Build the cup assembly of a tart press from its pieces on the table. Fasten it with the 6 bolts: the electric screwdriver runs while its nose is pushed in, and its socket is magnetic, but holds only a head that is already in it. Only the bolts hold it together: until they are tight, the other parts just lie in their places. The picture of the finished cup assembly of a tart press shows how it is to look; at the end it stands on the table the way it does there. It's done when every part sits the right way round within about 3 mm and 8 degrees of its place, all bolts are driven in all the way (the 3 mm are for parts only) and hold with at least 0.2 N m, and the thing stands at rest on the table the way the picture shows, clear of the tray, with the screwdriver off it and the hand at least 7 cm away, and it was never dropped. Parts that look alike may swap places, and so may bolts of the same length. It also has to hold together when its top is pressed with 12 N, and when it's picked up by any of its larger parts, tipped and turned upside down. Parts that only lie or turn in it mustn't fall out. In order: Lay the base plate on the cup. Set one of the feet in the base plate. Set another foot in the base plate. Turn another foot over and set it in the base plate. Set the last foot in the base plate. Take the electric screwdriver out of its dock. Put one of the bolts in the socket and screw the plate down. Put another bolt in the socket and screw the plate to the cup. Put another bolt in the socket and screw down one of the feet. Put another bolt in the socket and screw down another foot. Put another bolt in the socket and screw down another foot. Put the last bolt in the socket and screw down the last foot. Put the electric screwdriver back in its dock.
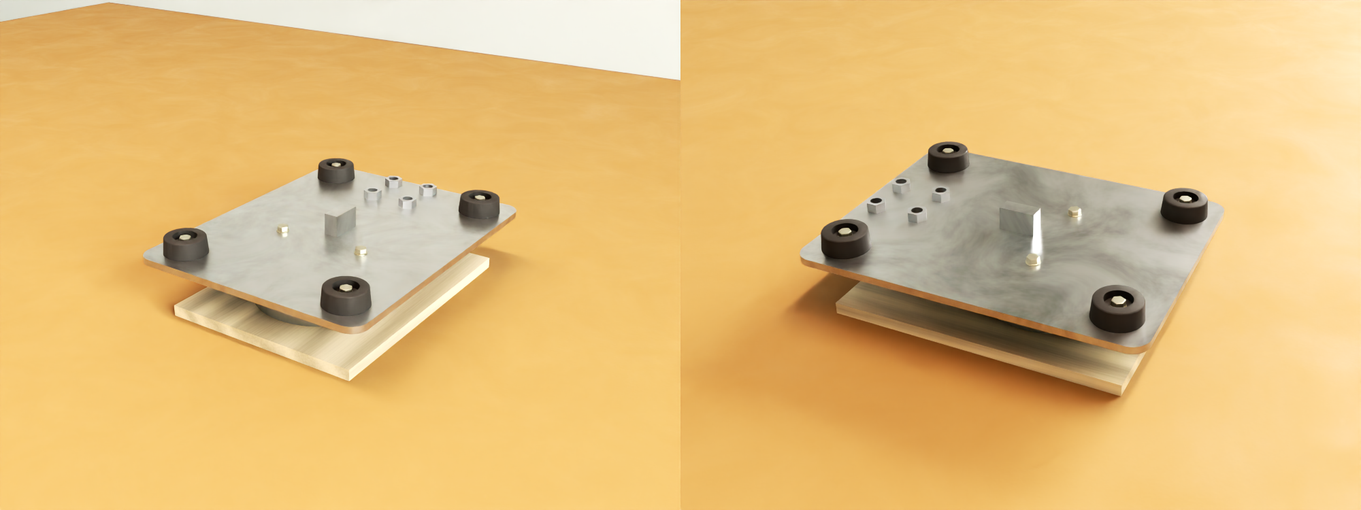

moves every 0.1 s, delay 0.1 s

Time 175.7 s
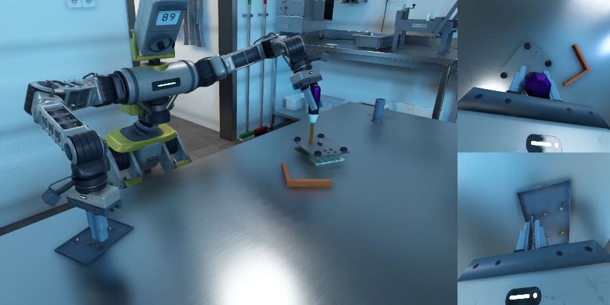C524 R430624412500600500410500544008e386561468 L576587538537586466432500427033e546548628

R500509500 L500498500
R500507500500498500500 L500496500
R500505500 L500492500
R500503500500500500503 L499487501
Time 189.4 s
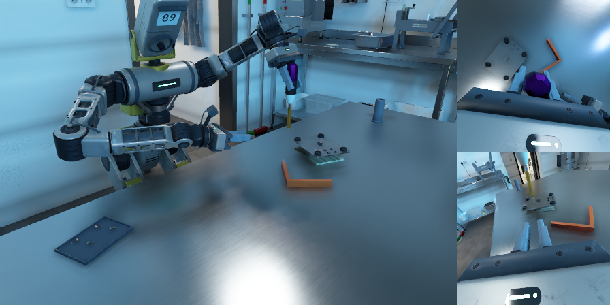C524 R516601512588518545545500411016e398588468 L558568529536586464430500428033e543539619

L545510522500499500500
L542511521
L539512519500499500500e503510513
L533514516
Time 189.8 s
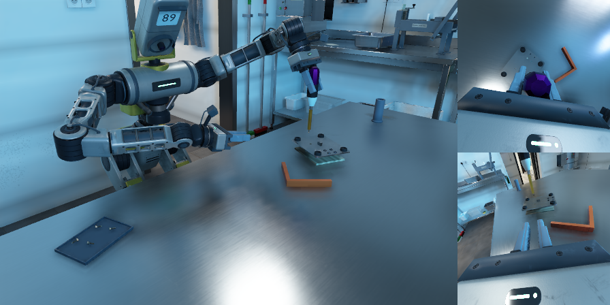C524 R516601512588518545545500411016e398588468 L577573538536586465431500428033e545546626

L525515512500499500500
L516515509
L508512505
L503507502
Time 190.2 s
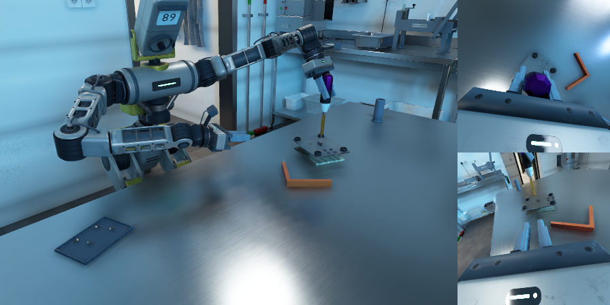C524 R516601512588518545545500411016e398588468 L587580542537586465432500427033e546549629

L501503500
L500501500
hold
hold
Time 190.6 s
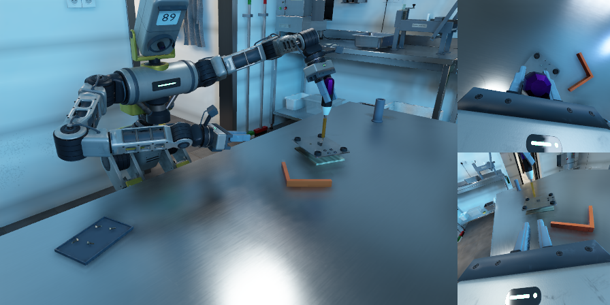C524 R516601512588518545545500411016e398588468 L587582543537586465432500427033e546550629

hold
hold
hold
hold
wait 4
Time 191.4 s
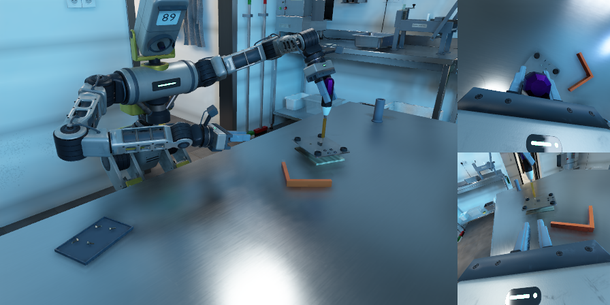C524 R516601512588518545545500411016e398588468 L587581543537586465432500427033e546550629

hold
hold
hold
hold
hold
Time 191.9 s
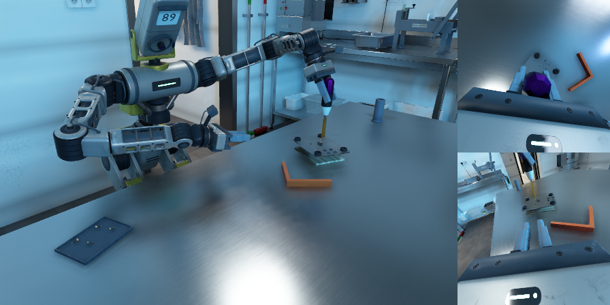C524 R516601512588518545545500411016e398588468 L587581543537586465432500427033e546550629

hold
hold
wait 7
L501501500
L501502500
